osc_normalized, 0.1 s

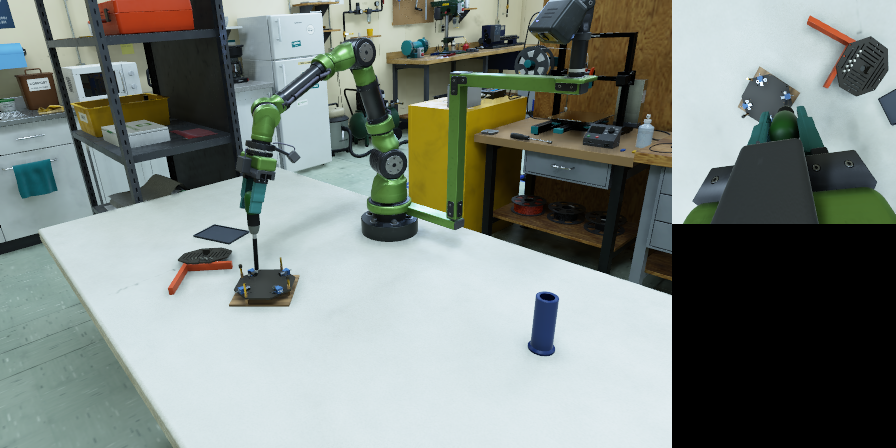R 443 -17 201, 32 -1 -95, -4 -100 -1, 37. Camera 946 965 590, -56 -73 -38, -77 63 -6

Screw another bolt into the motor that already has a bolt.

[0.000, 0.000, -0.012, 0.000, 0.000, 0.000, 1.00]
